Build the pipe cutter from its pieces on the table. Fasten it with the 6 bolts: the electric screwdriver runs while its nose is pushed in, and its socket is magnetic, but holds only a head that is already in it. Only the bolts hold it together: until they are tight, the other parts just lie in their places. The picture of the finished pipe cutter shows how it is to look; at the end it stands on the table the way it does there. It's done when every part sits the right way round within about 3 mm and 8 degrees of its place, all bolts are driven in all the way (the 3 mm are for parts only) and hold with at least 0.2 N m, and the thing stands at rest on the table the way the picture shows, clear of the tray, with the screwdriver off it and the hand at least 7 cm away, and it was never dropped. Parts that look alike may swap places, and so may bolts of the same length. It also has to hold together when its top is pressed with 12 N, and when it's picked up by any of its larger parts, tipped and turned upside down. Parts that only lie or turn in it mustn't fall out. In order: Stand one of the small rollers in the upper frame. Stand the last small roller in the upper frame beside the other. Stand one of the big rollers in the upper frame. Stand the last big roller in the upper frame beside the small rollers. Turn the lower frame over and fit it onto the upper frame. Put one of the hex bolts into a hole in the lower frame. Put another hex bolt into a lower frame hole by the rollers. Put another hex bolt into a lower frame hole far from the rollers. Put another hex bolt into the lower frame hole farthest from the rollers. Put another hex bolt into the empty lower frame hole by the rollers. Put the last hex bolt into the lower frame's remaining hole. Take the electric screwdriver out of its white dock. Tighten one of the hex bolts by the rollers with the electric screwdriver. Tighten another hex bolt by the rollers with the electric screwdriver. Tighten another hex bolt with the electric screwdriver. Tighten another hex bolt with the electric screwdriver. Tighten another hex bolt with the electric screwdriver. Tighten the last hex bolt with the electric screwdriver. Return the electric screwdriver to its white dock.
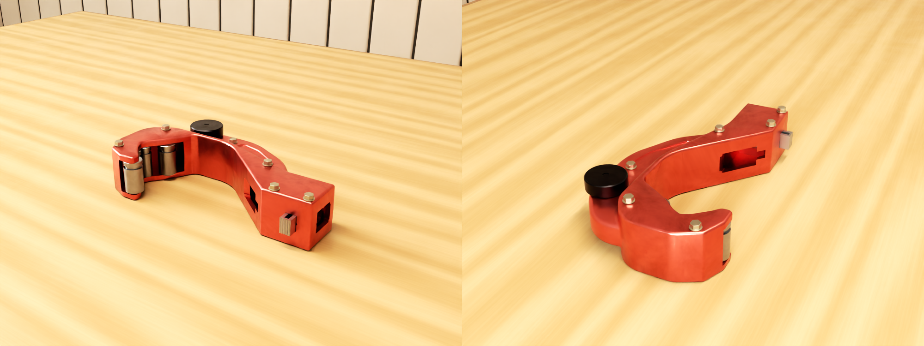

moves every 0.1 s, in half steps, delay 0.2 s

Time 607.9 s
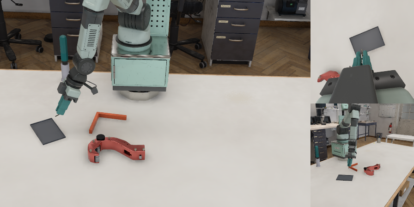C534 R422748593461591483458499591009e466617618

R593480458531458463500
R598484459535460466500
R598488459538464469500
R598492459539470471500
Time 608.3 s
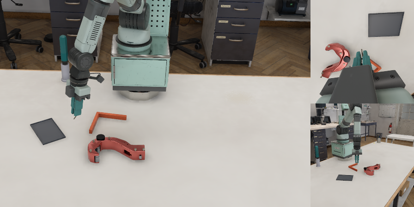C534 R441742584493600494430500572009e475614619

R598500460539476473500
R600510464540482475500
R597518469539486478500
R592524471537488480500
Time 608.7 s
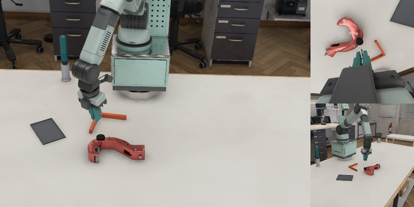C534 R462740575513597522415499553009e482623610

R583528470534490483500
R571536472529494485500
R551542477522496490500
R531540487512498493500
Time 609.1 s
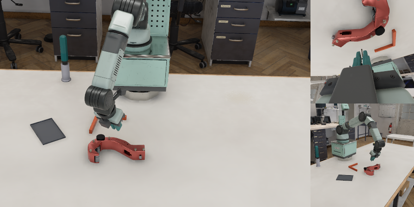C534 R482744568523584550410498544009e486642598

R513532495505498496500
R503520501
R501510502
hold
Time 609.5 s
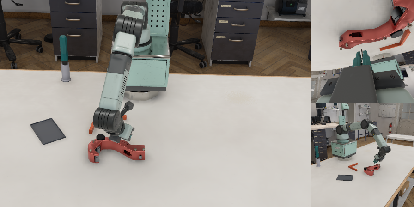C534 R489752565526576559409499541009e487657593

hold
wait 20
R499500498
R499502498
R497504499
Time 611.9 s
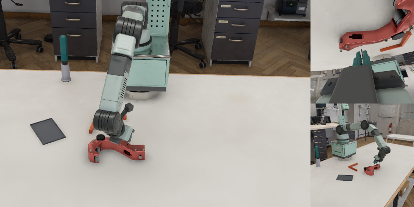C534 R489754565526576559409499541009e487658593

R497506499
R497506499
R498506501
R500506500
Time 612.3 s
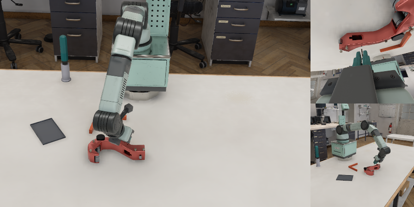C534 R489754565526576559409499541009e487659593

R500506500
hold
R500502500
hold
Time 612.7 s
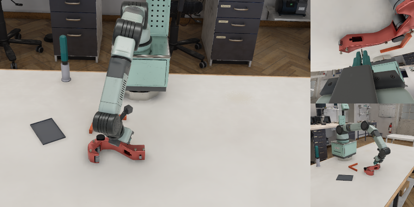C534 R489756565526576559409499541009e486660593

R501502502
hold
R500502500
hold
hold
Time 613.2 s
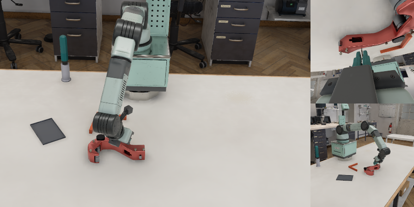C534 R489756565526576559409499541009e486660593

hold
R500502500
hold
R502502499
R501502497
